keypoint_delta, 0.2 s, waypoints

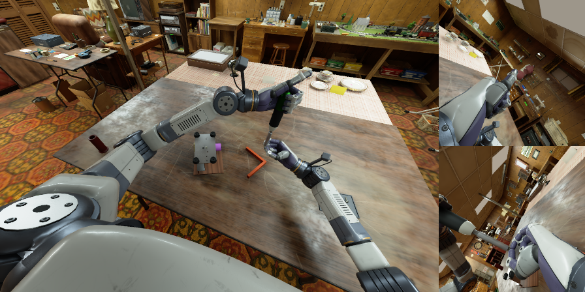R 172 459 388, -98 -20 0, 0 1 100, 0, tips 17 40 107, 19 54 108, 6 45 63, -10 43 56, -22 42 51. L 235 233 344, 80 4 -60, -60 3 -80, 0, tips 66 -95 79, 22 -35 64, 5 -33 67, -11 -33 67, -28 -42 73. Base. Head 22 49. Camera 651, 0 76 65, 100 0 0

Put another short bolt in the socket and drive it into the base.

R501498502500500499500500499t502511494i503487490m500500500r500500500l500500500 L500504500500497499500497499t498499500i500497495m500496494r500497495l500500498 E499500
